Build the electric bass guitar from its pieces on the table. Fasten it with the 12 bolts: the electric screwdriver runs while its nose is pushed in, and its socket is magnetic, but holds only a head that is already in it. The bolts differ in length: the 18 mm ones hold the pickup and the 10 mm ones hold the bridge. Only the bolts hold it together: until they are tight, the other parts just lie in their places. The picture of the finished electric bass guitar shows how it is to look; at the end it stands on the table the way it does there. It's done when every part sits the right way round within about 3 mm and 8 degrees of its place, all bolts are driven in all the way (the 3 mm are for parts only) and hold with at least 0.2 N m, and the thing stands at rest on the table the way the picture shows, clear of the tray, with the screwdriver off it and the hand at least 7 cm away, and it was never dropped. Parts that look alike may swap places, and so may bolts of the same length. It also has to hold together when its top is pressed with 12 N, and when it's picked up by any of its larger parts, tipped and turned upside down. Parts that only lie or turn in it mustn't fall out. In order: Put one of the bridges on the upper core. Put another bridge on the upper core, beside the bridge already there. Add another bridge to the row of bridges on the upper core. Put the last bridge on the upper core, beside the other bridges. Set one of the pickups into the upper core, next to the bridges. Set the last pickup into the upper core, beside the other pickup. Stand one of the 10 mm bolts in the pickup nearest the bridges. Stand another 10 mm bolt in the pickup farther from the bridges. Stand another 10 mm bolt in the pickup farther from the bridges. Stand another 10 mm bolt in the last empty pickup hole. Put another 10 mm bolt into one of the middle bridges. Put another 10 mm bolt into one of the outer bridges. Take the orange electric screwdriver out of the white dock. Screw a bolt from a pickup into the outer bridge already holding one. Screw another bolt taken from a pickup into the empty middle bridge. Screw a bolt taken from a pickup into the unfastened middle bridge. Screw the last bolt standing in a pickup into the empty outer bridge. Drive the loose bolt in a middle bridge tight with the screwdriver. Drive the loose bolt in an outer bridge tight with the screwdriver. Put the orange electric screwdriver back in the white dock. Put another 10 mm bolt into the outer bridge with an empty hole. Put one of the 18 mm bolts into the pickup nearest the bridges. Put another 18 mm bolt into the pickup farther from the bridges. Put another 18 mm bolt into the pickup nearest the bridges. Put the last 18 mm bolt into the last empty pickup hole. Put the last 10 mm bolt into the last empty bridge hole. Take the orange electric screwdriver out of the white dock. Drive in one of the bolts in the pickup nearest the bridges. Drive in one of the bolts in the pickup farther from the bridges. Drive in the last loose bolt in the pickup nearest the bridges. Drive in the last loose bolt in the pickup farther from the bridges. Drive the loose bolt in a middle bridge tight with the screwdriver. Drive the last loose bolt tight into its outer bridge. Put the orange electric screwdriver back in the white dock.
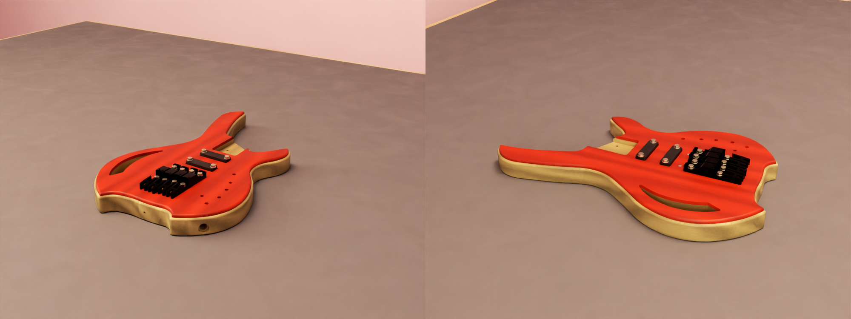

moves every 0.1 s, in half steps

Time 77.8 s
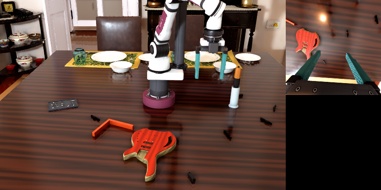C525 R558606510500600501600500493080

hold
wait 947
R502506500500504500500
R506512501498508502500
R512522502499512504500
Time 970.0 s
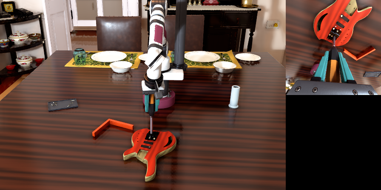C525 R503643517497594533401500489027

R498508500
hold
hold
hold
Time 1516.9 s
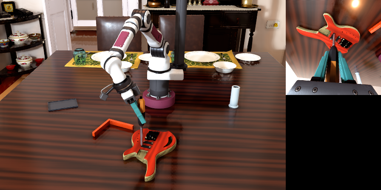C525 R497642495541591505489499599027

R502508502
hold
R500508500
R500508500
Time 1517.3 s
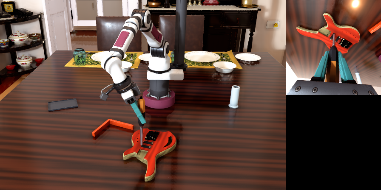C525 R497642495541591505489499599027

hold
hold
hold
hold
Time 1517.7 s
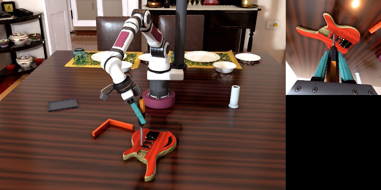C525 R497642495541591505489499599027

hold
R500510500
hold
hold
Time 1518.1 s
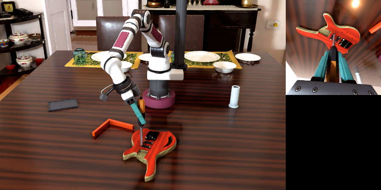C525 R497642495542591505489499599027

hold
hold
hold
hold
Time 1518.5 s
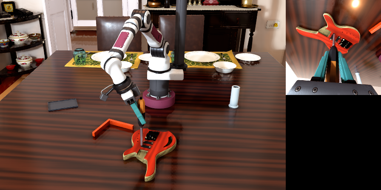C525 R497643495542591505489499599027

hold
R502508500
hold
hold
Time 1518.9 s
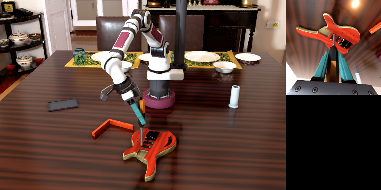C525 R497643495541591505489499599027

hold
hold
R500508500
hold
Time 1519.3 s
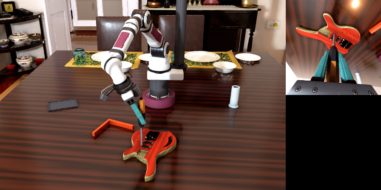C525 R497643495541591505489499599027

hold
hold
hold
hold
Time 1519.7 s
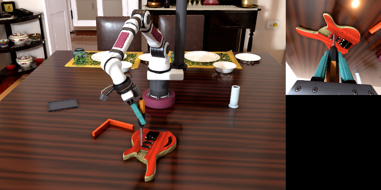C525 R497643495541591505489499599027

R500508500
R500510500
hold
hold
